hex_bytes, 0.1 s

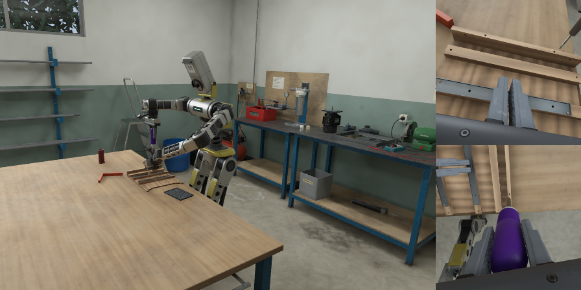R -416 460 1986, 0 100 0, -72 0 70, 34. L -420 644 1860, -46 61 64, 81 0 59, 4. Base. Camera 708, 1 25 97, 100 -3 0

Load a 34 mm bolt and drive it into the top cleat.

7FF808800800800800C8E7DE7FE81D800800800EF4800800800
